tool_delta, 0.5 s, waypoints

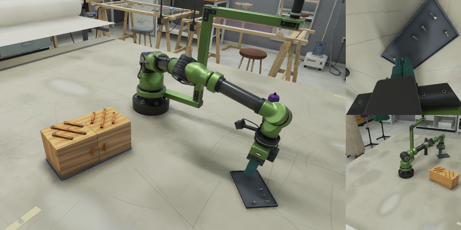R 281 555 623, -11 99 7, -52 0 -86, 6. Camera 1348, 3 51 86, 100 -6 0

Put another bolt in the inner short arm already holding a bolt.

R493499500510500572498
